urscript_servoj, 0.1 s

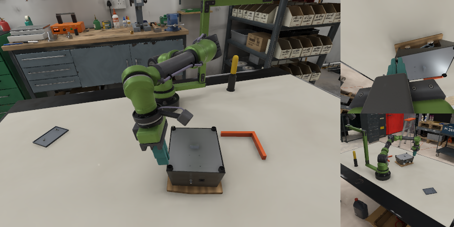R joints -30 66 -86 85 37 115 18, 478 -85 130, 8 17 -98, -94 35 -2, 6. Camera 825 -128 505, -82 16 -56, 22 97 -4
servoj([-0.5198, 1.1493, -1.5049, 1.4920, 0.6418, 2.0070, 0.3144])
rq_move(238)

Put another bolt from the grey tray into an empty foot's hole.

servoj([-0.5258, 1.1540, -1.5049, 1.4912, 0.6479, 2.0054, 0.3215])
rq_move(255)
